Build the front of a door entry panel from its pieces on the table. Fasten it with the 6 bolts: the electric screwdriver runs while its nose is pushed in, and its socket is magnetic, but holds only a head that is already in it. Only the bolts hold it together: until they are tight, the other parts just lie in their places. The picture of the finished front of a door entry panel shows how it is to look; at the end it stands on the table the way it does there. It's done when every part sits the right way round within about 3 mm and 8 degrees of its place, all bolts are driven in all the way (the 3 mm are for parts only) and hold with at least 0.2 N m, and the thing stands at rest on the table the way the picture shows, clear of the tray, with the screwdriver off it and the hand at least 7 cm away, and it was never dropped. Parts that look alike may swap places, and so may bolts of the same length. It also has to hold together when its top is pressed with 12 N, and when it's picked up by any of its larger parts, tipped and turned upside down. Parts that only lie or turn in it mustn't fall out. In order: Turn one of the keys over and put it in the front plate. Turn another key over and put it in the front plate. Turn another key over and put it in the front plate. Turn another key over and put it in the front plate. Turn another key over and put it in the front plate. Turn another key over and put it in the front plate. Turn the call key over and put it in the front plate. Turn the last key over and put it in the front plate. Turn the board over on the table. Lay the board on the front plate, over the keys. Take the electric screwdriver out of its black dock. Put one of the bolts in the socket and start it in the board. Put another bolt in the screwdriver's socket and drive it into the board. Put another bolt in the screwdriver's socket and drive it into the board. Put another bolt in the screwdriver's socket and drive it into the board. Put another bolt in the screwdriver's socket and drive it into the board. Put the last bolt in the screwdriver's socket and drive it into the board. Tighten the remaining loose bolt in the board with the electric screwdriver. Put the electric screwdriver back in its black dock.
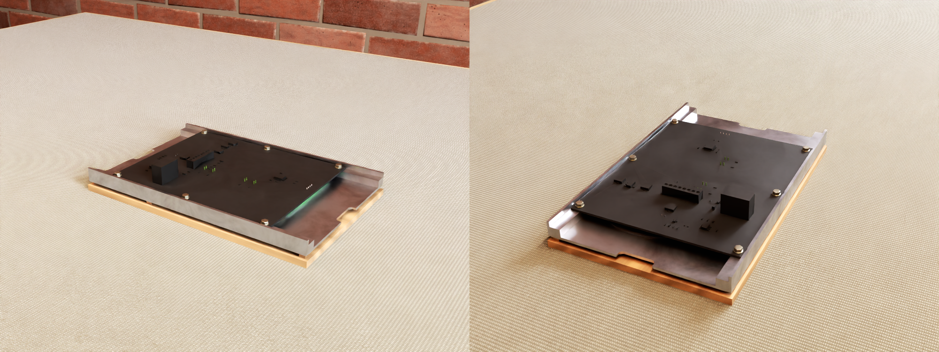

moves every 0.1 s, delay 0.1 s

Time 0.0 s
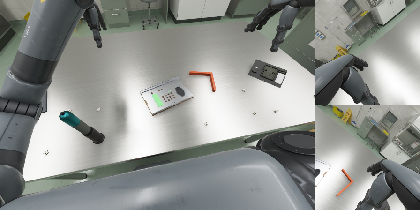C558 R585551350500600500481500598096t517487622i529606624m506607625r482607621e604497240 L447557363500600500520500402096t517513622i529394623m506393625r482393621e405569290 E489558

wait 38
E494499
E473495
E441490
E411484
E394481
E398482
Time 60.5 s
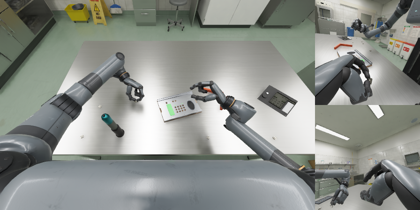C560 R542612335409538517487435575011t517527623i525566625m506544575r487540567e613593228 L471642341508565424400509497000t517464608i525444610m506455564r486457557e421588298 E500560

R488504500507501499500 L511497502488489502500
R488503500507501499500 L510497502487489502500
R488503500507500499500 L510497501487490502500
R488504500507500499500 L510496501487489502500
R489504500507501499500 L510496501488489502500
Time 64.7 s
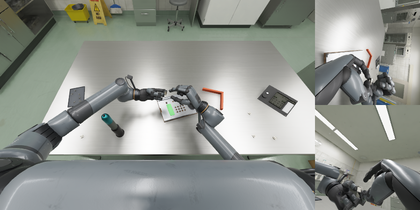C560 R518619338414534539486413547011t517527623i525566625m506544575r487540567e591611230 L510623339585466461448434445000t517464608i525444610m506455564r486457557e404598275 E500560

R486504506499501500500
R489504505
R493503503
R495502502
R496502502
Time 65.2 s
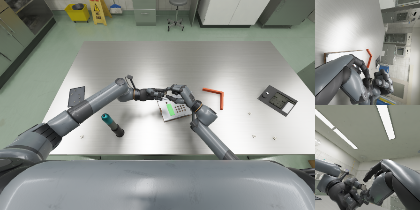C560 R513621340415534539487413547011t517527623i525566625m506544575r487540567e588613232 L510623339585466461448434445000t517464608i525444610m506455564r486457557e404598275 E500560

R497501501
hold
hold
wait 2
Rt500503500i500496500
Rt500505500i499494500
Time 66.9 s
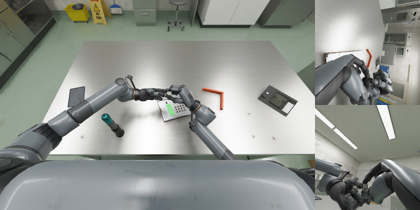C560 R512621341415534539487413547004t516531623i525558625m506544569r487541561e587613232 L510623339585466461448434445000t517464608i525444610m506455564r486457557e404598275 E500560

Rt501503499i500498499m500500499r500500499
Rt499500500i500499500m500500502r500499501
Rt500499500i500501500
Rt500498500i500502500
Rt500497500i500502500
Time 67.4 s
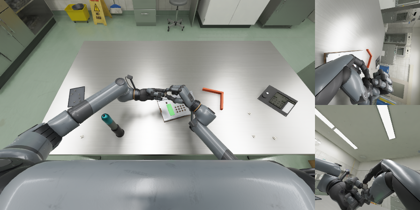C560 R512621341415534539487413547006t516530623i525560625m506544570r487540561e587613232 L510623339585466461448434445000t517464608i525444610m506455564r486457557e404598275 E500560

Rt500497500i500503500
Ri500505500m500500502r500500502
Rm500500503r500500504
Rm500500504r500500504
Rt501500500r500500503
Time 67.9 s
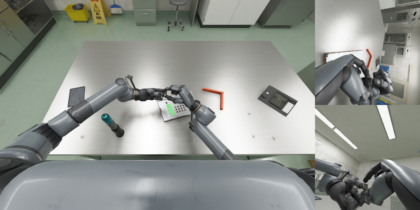C560 R512621341415534539487413547011t516527623i525565625m506544574r487540565e587613232 L510623339585466461448434445000t517464608i525444610m506455564r486457557e404598275 E500560

hold
R501500499m500500501r500500501
hold
R501500499
hold
hold
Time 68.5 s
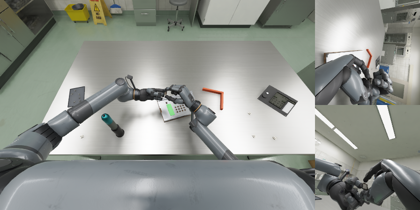C560 R512621340415534539487413547011t517527623i525565625m506544575r487540566e588613232 L510623339585466461448434445000t517464608i525444610m506455564r486457557e404598275 E500560

hold
Rt500502500i500497500
Rt500504500i500494500
Rt500504500
Rt500504500i500494499
Rt500504500
Rt500499500i500498500
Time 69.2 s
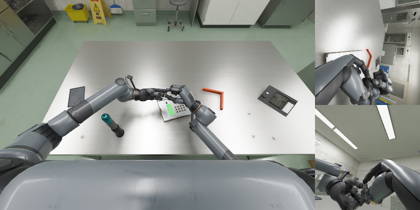C560 R512621340415534539487413547004t517531624i525560625m506544575r487540566e588613232 L510623339585466461448434445000t517464608i525444610m506455564r486457557e404598275 E500560

Rt501503499i500495498m500500499r500500499 Lt501494497
Rt501504499i500494498m500500497r500500497
Rt500506499i499494498
Rm500500497r500500497
Rt501505499m500500497r500500497
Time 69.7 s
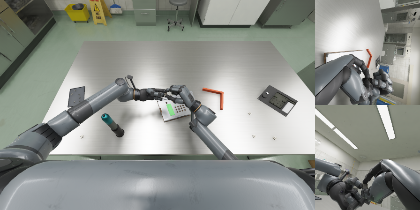C560 R512621340415534539487413547003t516532623i525559625m506544572r487540563e588613232 L510623339585466461448434445000t517464608i525444610m506455564r486457557e404598275 E500560

Rm500500497
Rm500500497r500501498
hold
Rm500500498r500501499
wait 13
Lt502494497
hold
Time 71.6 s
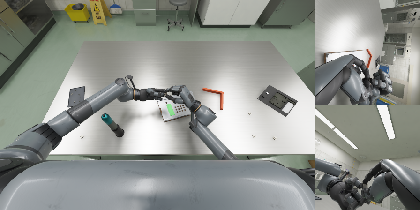C560 R512621340415534539487413547003t517532624i525559625m506544567r487542560e588613232 L510623339585466461448434445000t517464608i525444610m506455564r486457557e404598275 E500560

hold
hold
hold
Lt501495498i499505497
Lt501498499i500502499
Lt500501500i500499500
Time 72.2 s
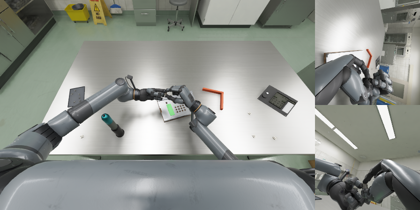C560 R512621340415534539487413547003t517532624i525559625m506544567r487542560e588613232 L510623339585466461448434445000t517464608i525444610m506455564r486457557e404598275 E500560

hold
Lt500503500i500498500
Lt500503500i500496500m500500501
R500500500 Lt500504500i500495500m500501505r500501505
Lm500502507
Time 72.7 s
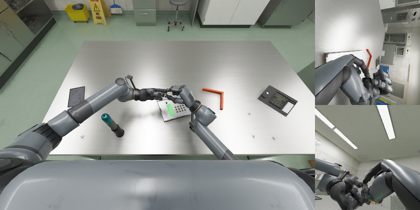C560 R513622340415534539487413547003t517532624i525559625m506544567r487542560e588613232 L510623339585466461448434445004t517468608i525439610m506456567r487458559e404598275 E500560

Lm500501507r500501505
Li500500499m500500506r500501505
Lr500501505
L498501501
R502499499 L495502502m500500501
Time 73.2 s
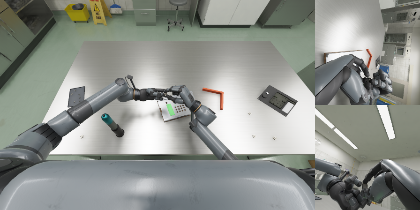C560 R512621340415534539487413547003t517532624i525559625m506544567r487542560e588613232 L509623339585466461448434445005t517469608i525439609m506456574r487460566e404598275 E500560

R504498498 L492502504
R505498498500499500500 L489503505
R508502498501497498500 L484507506504501501500
R511506499501495495500e513494507 L478511508509502502500
R512511501501492491500 L469512509516504506500
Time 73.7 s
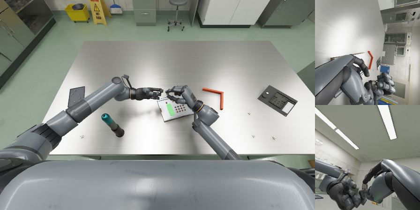C560 R516622339414537536482413546003t517532624i525559625m506544567r487542560e592611233 L502626342585470458449437442005t517469608i525439609m506456574r487460566e404598275 E500560

R512514502502489487500 L460511508522505510500
R512518503503487485500 L455509509524507513500
R511519504503487483500 L454509509524508515500e484481504
R510518505502488482500t502505499 L455507509524509516500
R508518506502488481500 L456506508523509517500
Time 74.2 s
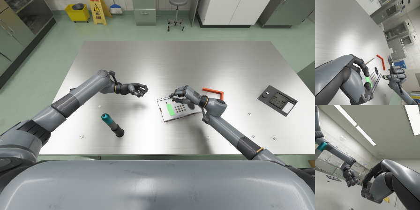C560 R522632341422559520449421534003t517531624i525559625m506544567r487542560e604602248 L478633346581513443454454424005t517469608i525439609m506456574r487460566e396590275 E500560

R507517507502488481500 L456506507523509517500
R506515508502489481500 L456506505523509516500
R505514508502490480500 L456507505522510516500
R503512508501491480500 L456508505522510517500
R501511508501492480500 L457508504523510517500e485483491
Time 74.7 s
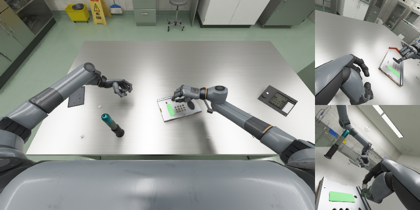C560 R526642345448585509417448517003t517531624i525559625m506544567r487542560e610591265 L451640350556564448450476417005t517469608i525439609m506456574r487460566e389582273 E500560

R500509508500492479500 L458508503522510517500
R499508508499492479500 L459508504522510517500
R497506508499493480500 L460509505522510516500
R496505507499494481500 L462509504522510516500
R496504507499496483500 L464508503522510516500
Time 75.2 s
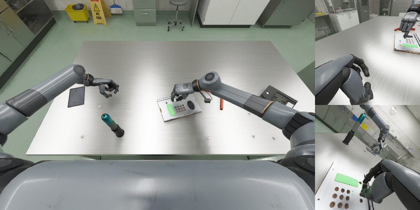C560 R526647348479598503402479506003t517531624i525559625m506544567r487542560e609579282 L430645353527592471441492420005t517469608i525439609m506456574r487460566e382575265 E500560

R496502506498497486500 L469507503520510515500
R496501505498497489500 L474506502516508513500
R496503505499498491500t501506498i500495499 L480506502513506510500
R495504504499498493500 L485506501511505508500
R496506502 L487506501507503505500
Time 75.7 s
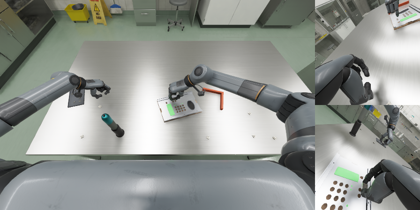C560 R524649352500600500400500502003t517532623i525559625m506544567r487542560e603574292 L415649355501600499430500428005t517469608i525439609m506456574r487460566e379572258 E500560

R497508501t500505499 L489506501503502503500e499497499
R499506501 L493504500
Rt501504499
hold
R500500499
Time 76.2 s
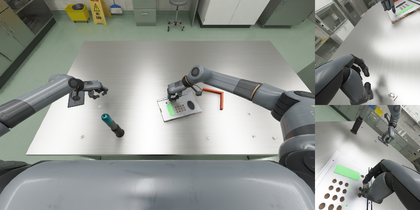C560 R524651352500600500400500502003t517532623i525559625m506544567r487542560e602575293 L412651355500600500430500429005t517469608i525439609m506456574r487460566e378571258 E500560

Rt501505499
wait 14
L500500500
hold
hold
hold
hold
hold
hold
hold
Rt502505499
hold
hold
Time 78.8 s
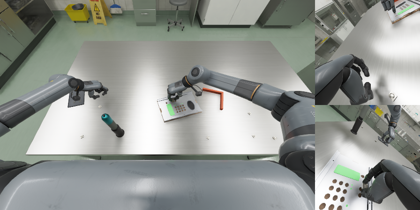C560 R524651352500600500400500501003t517532623i525559625m506544567r487542560e602575293 L412651355500600500430500429005t517469608i525439609m506456574r487460566e378571258 E500560

Rt501505499
hold
hold
hold
hold
hold
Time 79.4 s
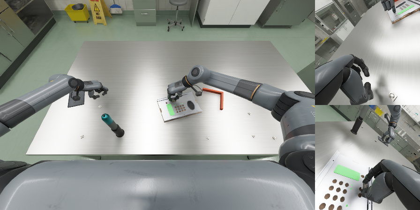C560 R524651352500600500400500501003t517532623i525559625m506544567r487542560e602575293 L412651355500600500430500429005t517469608i525439609m506456574r487460566e378571258 E500560

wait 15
R500501500500499500500 L499501497500504499500t500499500
R500504500499496500500 L498501492500513499500t501497499i500502499m500500499r500500499
R500505500499495500500 L496502486501521499500t501495498i500505498m500500497r500500497
R500504500 L495504481501526499500t501495498
R500503500500499500500 L495507478500527499500i500503499m500500497r500500497
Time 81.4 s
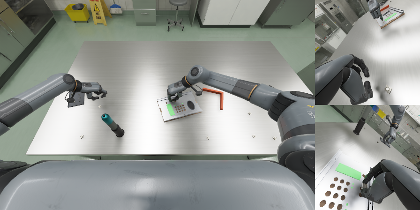C560 R524653352500600499400500496003t517532623i525559625m506544567r487542560e600576294 L411652349502600501410502456000t518464606i525443607m506456572r487460564e379572258 E500560

R500504500t500505499 L496510479500525500500t500497499i500502499m500500497r500500497
L497512483499521501500t499503502i500497502m500500504r500500503
L498514488499514502500
R500500501t501505499 L499511494499508501500m500500504r500500504
hold
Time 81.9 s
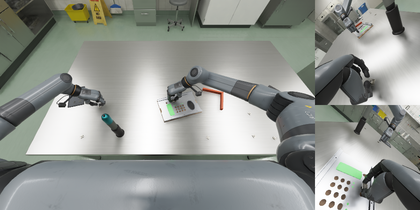C560 R524654352500600499400500496003t516532623i525559625m506544567r487542560e600577294 L410658342501600501402501482001t517466608i525441609m506456575r487460566e380576260 E500560

R500500500t502505499 L500501500
hold
hold
hold
R501500499
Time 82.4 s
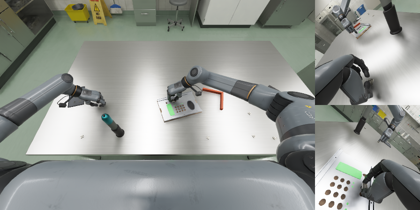C560 R524654352500600499400500496003t517532624i525559625m506544567r487542560e600577294 L410658342501600500402501483001t517466608i525441609m506456575r487460567e381576260 E500560

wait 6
Rt501503499i500497499
Rt500501500i500499500
Rt500499500i500501500
Rt500499500i500502500
Rt500498500i500503500
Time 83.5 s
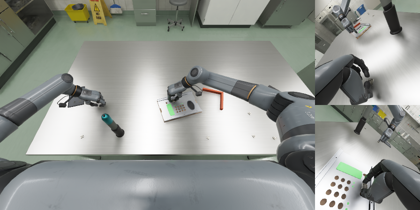C560 R524654352500600499400500496005t517530624i525560626m506544567r487542560e600577294 L410658342501600500402501482001t517466608i525441609m506456575r487460567e381576260 E500560

Rt500497500i500503500
Ri500504500
Rt500499500
Rt500501500
hold
